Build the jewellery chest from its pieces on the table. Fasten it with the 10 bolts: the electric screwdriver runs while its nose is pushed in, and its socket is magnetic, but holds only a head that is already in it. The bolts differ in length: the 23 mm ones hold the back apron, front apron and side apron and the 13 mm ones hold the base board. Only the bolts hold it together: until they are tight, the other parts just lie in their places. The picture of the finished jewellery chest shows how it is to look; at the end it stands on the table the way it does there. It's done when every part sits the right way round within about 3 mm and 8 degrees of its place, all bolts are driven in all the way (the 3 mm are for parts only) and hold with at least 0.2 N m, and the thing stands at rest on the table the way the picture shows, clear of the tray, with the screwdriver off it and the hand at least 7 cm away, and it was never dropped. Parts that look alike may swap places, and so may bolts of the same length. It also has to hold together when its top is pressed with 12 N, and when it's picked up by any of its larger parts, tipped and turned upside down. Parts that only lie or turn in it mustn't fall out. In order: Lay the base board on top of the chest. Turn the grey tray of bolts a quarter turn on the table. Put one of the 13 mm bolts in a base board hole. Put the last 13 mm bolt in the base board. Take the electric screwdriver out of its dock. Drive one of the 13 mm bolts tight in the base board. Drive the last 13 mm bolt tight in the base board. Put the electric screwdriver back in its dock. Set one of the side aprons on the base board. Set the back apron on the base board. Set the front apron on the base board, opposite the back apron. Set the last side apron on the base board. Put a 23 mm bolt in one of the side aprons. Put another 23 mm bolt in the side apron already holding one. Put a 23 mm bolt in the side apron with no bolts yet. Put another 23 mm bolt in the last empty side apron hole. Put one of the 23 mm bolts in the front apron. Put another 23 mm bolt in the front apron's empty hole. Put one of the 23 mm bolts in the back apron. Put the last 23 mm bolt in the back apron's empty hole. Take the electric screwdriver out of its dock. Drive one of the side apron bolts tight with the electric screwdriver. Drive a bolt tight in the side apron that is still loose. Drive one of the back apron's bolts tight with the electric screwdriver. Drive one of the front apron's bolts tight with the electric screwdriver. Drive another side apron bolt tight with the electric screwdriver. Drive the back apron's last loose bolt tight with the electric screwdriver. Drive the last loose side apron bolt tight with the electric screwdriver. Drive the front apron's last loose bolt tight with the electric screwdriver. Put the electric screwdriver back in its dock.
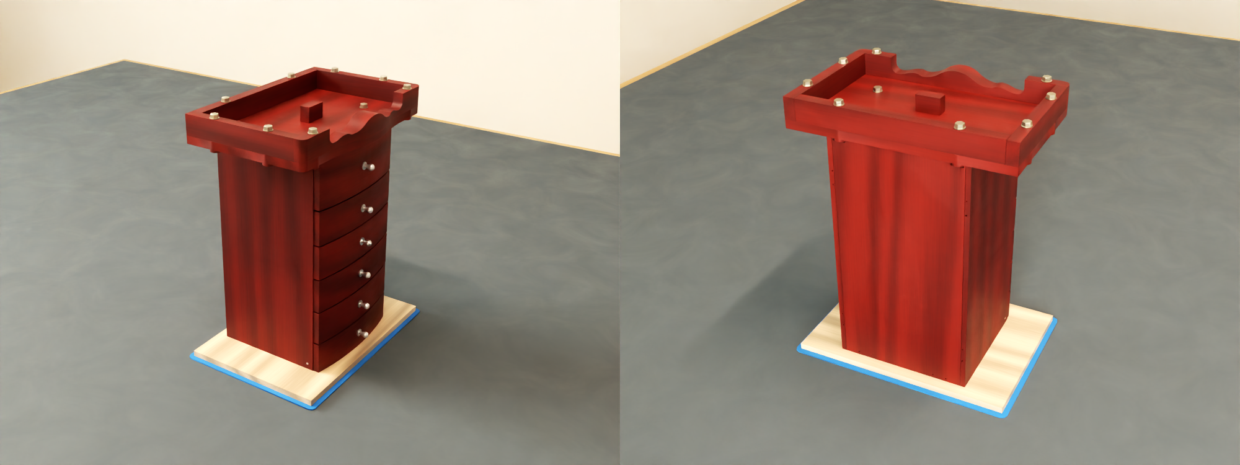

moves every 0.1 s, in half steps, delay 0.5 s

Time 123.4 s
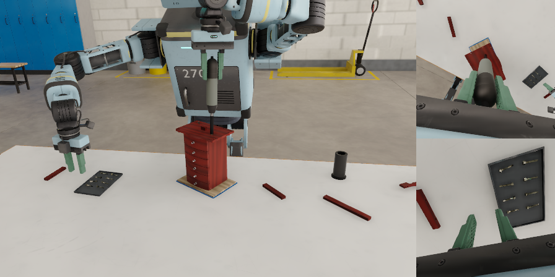C523 R382633505500600500594500467036e363556577 L499553487496600498401496485032e572514514

L499512499
hold
hold
hold
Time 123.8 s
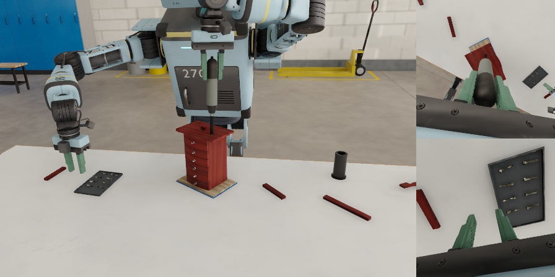C523 R382633505500600500594500467036e363556577 L499553487496600498401496485032e572514514

L499512499
hold
hold
hold
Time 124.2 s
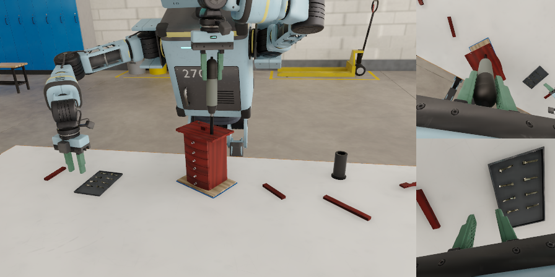C523 R382633505500600500594500467036e363556577 L499553487496600498401496485032e572514514

hold
L500512500
hold
L499512499
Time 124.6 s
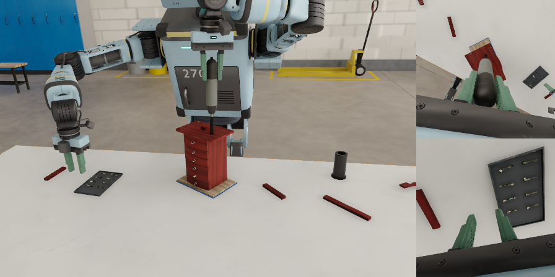C523 R382633505500600500594500467036e363556577 L499553487497600498401496485032e571514514

hold
L499512499
hold
hold
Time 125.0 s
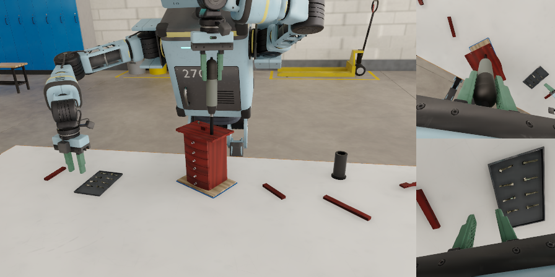C523 R382633505500600500594500467036e363556577 L499554487496600498401496485032e572514514

L500512500
hold
hold
hold
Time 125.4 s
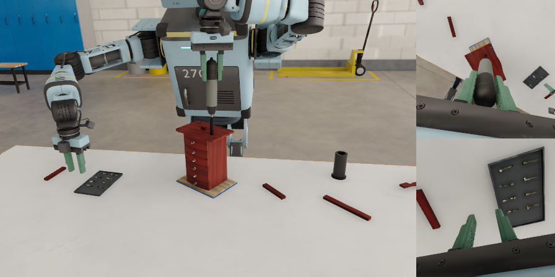C523 R382633505500600500594500467036e363556577 L499554487497600498401496485032e571514514

hold
Le490582475
hold
L501512496
